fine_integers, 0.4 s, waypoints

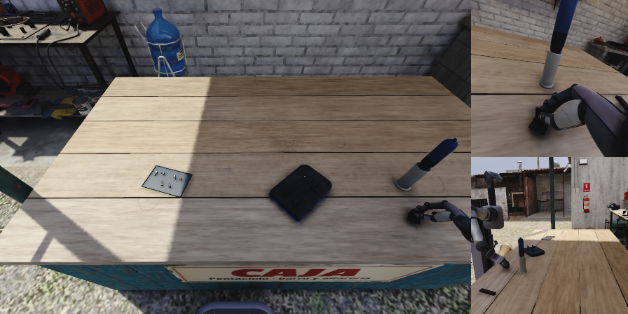R 391 -551 28, 31 46 -83, 82 -57 0, 0, tips 13 34 104, 20 44 105, 6 43 105, -9 36 47. Base. Head 0 50. Camera 127 -3 604, 64 0 -77, 0 -100 0
39052,-55081,2756,-24544,-12882,-7426,0,1305,3393,10379,1986,4439,10483,590,4323,10501,-854,3582,4712,0,0,0,-5,8713

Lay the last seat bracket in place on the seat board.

38902,-55335,1903,-23968,-11337,-9612,0,1377,4507,9955,1858,3902,10275,467,3739,10204,-851,3511,4732,-1,-79,-1,-4,8712
